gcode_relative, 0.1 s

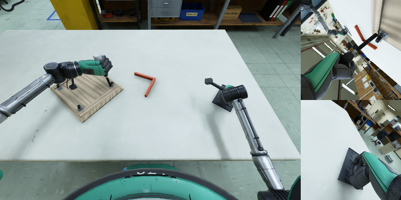R 474 -367 7, 6 -6 -100, 74 -67 8, 0, tips 18 42 105, 19 53 107, 6 45 62, -10 43 56, -22 42 51. L 596 193 163, 91 -42 -7, 42 89 15, 0, tips 35 -64 102, 20 -38 68, 6 -36 68, -9 -32 62, -22 -31 61. Base. Head 0 52. Camera 111 0 562, 54 0 -84, 0 -100 0

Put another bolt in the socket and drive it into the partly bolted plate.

T2 G91 G1 X-0.3 Y0.1 Z0.6
